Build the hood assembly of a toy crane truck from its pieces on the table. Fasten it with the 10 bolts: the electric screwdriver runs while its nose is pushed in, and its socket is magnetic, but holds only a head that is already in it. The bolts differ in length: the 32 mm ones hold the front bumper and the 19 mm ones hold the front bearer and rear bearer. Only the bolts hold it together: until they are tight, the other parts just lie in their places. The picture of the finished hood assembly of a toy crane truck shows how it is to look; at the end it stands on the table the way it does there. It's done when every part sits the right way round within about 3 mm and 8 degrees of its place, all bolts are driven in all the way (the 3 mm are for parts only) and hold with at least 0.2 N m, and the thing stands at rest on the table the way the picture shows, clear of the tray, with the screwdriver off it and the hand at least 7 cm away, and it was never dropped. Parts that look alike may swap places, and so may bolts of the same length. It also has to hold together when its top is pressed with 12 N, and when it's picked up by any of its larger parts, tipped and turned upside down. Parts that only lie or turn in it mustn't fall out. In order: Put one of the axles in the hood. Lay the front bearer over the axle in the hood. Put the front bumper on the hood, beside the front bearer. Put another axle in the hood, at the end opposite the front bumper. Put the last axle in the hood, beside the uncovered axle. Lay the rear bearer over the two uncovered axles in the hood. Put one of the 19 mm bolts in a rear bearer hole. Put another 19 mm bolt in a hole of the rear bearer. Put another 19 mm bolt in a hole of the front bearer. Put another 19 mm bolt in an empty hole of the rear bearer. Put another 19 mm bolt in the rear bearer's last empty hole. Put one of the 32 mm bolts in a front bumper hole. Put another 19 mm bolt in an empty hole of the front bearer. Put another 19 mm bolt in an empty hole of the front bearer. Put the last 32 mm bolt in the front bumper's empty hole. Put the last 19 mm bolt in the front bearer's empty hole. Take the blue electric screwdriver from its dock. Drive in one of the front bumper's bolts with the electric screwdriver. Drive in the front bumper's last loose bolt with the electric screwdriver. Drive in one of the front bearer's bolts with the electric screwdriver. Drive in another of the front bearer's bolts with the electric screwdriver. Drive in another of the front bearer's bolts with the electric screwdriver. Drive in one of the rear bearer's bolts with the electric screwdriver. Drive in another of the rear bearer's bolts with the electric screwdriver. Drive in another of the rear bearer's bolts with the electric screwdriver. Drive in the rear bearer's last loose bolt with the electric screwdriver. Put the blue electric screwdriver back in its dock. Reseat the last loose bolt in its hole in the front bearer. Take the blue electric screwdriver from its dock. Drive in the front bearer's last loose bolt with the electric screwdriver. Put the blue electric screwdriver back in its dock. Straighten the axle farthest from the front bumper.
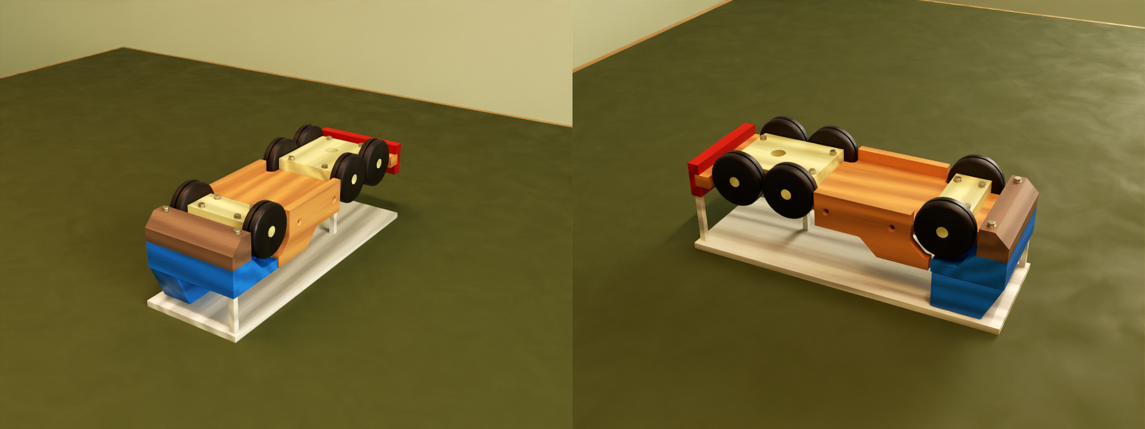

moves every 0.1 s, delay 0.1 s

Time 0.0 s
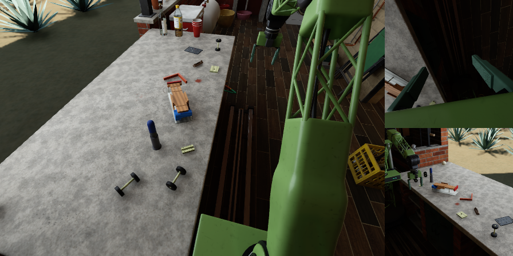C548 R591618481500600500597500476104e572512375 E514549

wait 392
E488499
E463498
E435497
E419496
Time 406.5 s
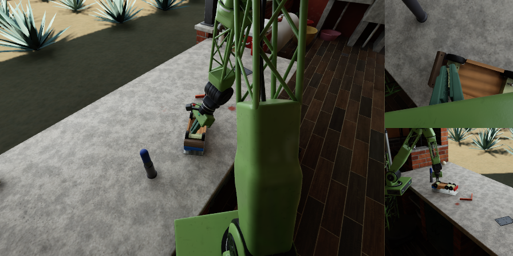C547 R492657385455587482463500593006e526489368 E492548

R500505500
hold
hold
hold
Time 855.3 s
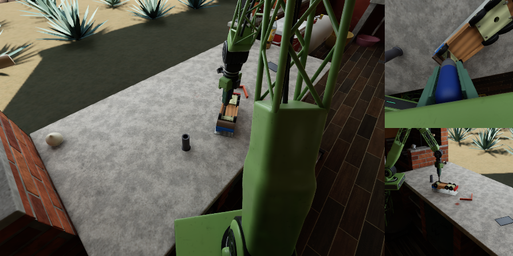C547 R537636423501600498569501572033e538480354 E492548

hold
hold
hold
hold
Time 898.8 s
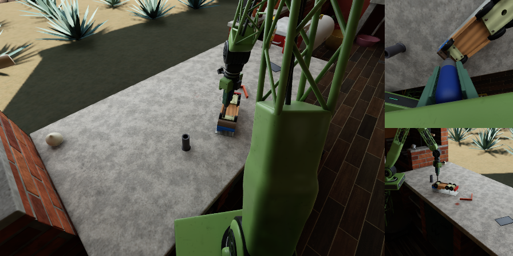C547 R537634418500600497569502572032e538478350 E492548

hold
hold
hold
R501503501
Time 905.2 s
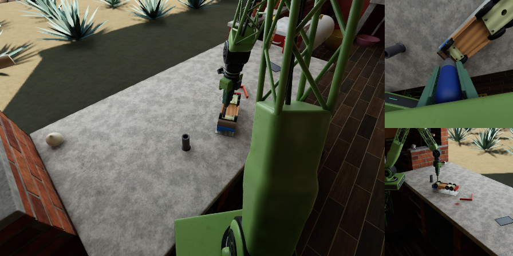C547 R537634418500600497569502572032e538478350 E492548

hold
hold
hold
hold
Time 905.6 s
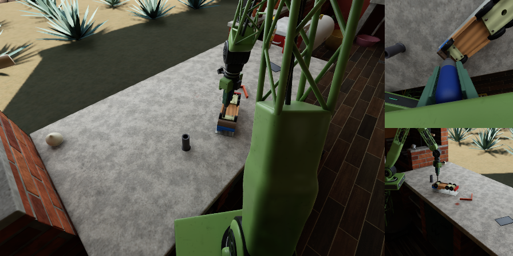C547 R537634418500600497569502572032e538478350 E492548

hold
hold
hold
hold
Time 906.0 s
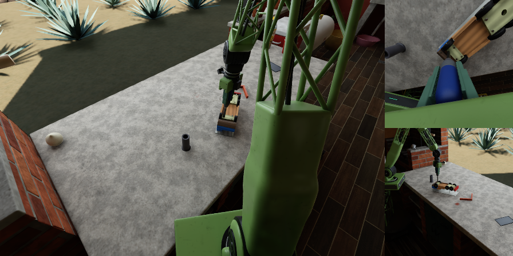C547 R537634418500600497569502572032e538478350 E492548

hold
hold
hold
hold
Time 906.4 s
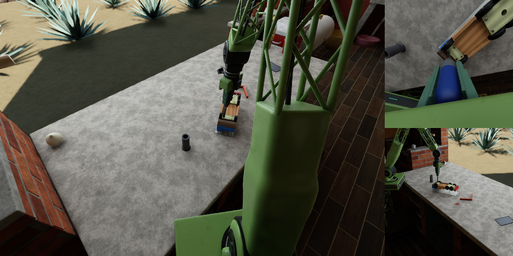C547 R537634418500600497569502572032e538478350 E492548

hold
hold
hold
hold
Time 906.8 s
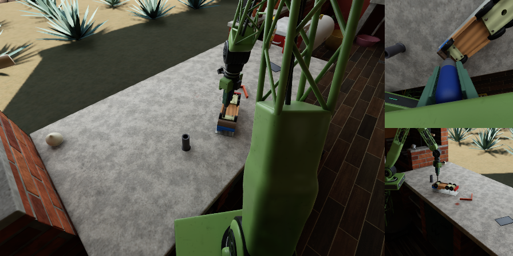C547 R537634418500600497569502572032e538478350 E492548

hold
hold
hold
hold
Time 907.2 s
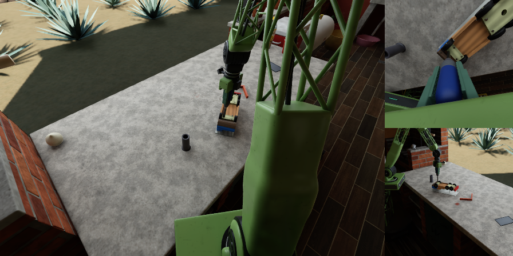C547 R537634418500600497569502572032e538478350 E492548

hold
hold
hold
hold
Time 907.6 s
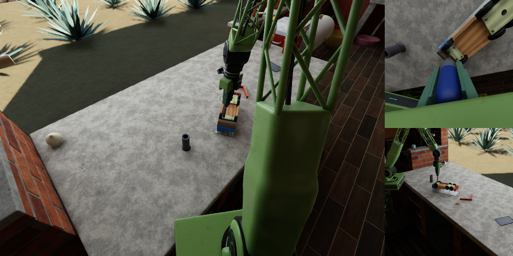C547 R537634418500600497569502572032e538478350 E492548

R501500500
R501495500
R501488500
R501483501
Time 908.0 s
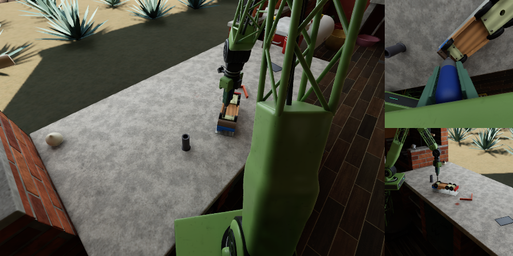C547 R537631418501600498569501572032e538477348 E492548

R500484500
R500492500
hold
hold
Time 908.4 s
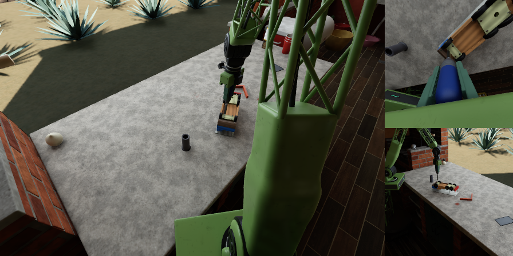C547 R537628418501600498569501572032e538475345 E492548

hold
R500499500
hold
hold
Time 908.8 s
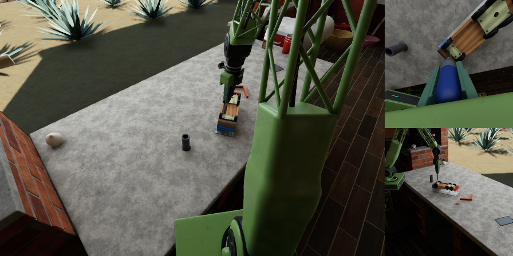C547 R537627418501600498569501572032e538475345 E492548

hold
hold
hold
hold
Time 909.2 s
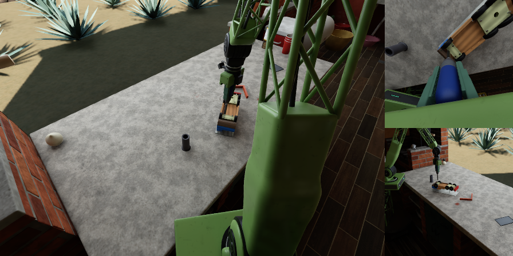C547 R537627418501600498569501572032e538475345 E492548

hold
hold
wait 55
R500502500
R499504500
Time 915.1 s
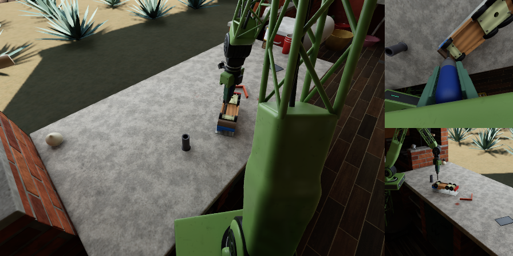C547 R537628418501600498569501572032e538476345 E492548

R499504500
R500504499
R500504499
R500504500
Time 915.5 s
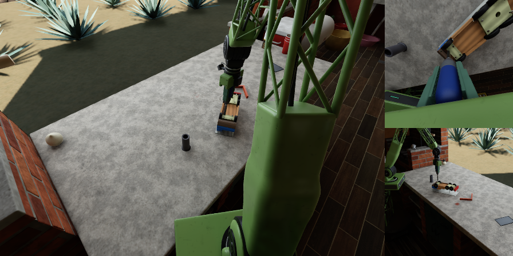C547 R537630418501600498569501572032e538476347 E492548

R500503500
R500503500
R500502500
R500503501
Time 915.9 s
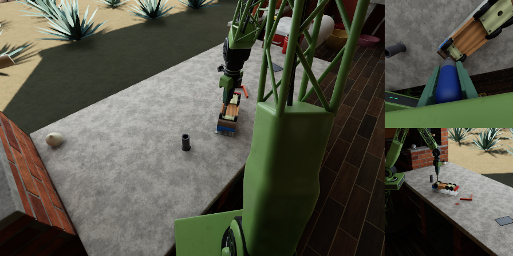C547 R537632418501600498569501572032e538477348 E492548

R500504500
R500504500
R500504500
R501504500500500499500
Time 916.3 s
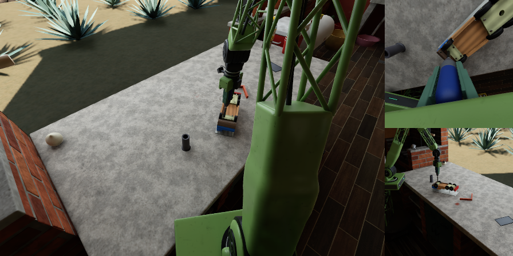C547 R537633418501600498569501572032e538478350 E492548

hold
R501502500
hold
R502503501500500499500
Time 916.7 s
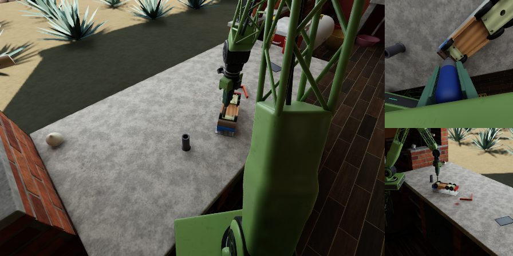C547 R537634418500600497569502572032e538478350 E492548

R502503500
hold
R501503500
R501504500
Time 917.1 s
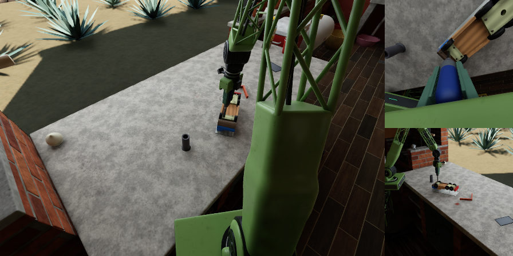C547 R537634418500600498569501572032e538478350 E492548

hold
hold
hold
hold
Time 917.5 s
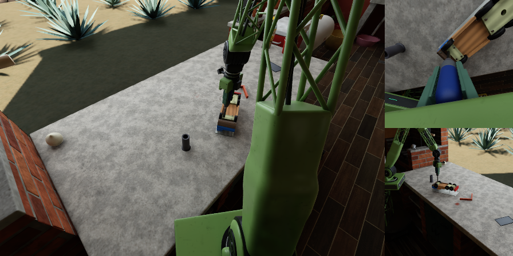C547 R537634418500600498569501572032e538478350 E492548

hold
R501504500
hold
hold
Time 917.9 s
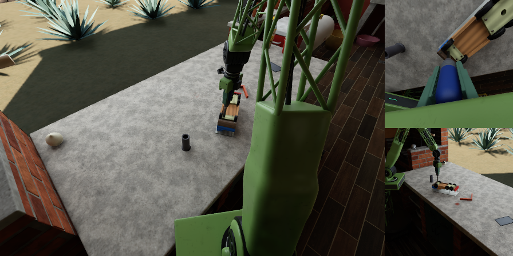C547 R537634418500600498569501572032e538478350 E492548

hold
hold
hold
hold
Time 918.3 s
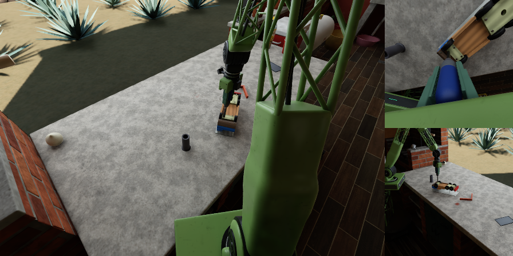C547 R537634418500600498569501572032e538478350 E492548

hold
R501503500
hold
hold
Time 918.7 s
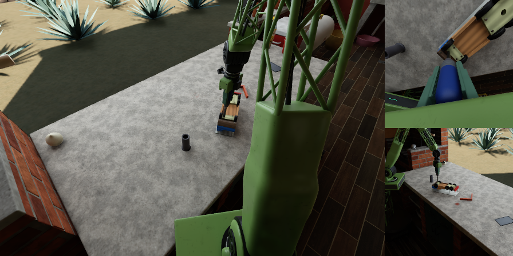C547 R537634418500600498569501572032e538478350 E492548

hold
hold
hold
R501504500
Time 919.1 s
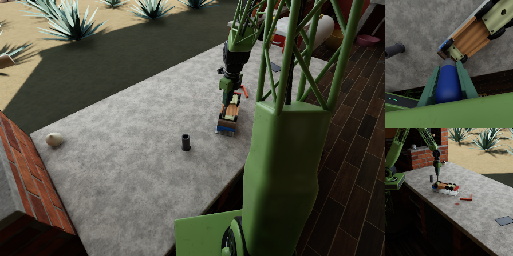C547 R537634418500600498569501572032e538478350 E492548

hold
hold
R501503500
hold
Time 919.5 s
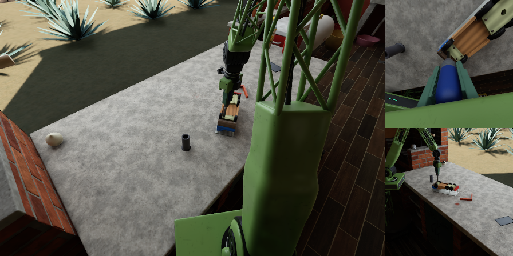C547 R537634418500600498569501572032e538478350 E492548

hold
hold
R501504500
hold
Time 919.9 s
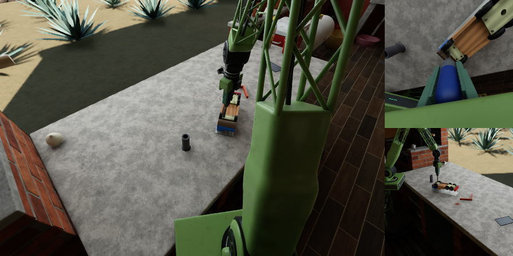C547 R537634418500600498569501572032e538478350 E492548

hold
hold
hold
hold
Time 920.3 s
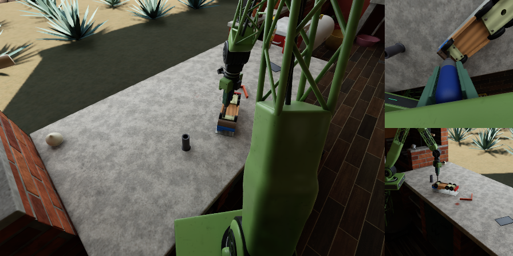C547 R537634418501600498569501572032e538478350 E492548

hold
hold
R501504501
hold
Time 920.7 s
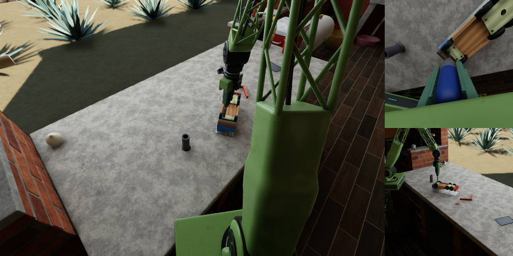C547 R537634418500600498569501572032e538478350 E492548

R501503500
hold
hold
R501504500
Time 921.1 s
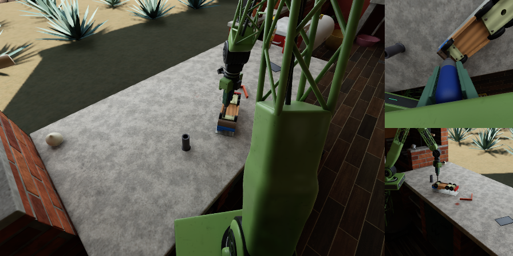C547 R537634418500600498569501572032e538478350 E492548

hold
hold
hold
hold
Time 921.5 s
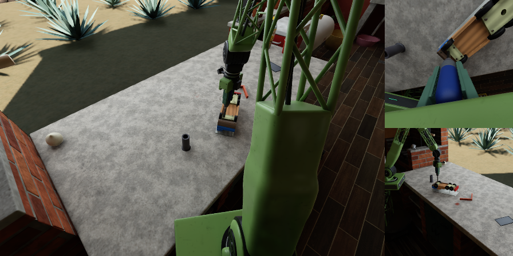C547 R537634418500600498569501572032e538478350 E492548

hold
hold
hold
hold
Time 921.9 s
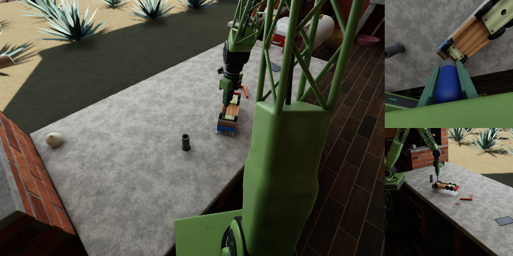C547 R537634418500600498569501572032e538478350 E492548

hold
hold
hold
hold
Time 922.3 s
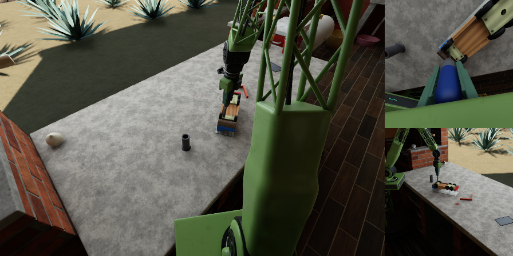C547 R537634418500600498569501572032e538478350 E492548

hold
hold
hold
R501503501
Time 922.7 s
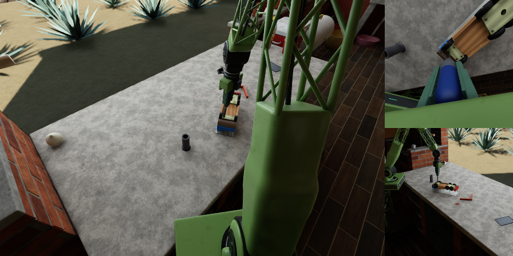C547 R537634418500600498569501572032e538478350 E492548

hold
R501504500
hold
hold
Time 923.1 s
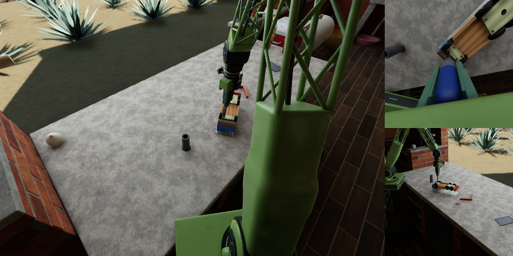C547 R537634418501600498569501572032e538478350 E492548

hold
hold
hold
hold
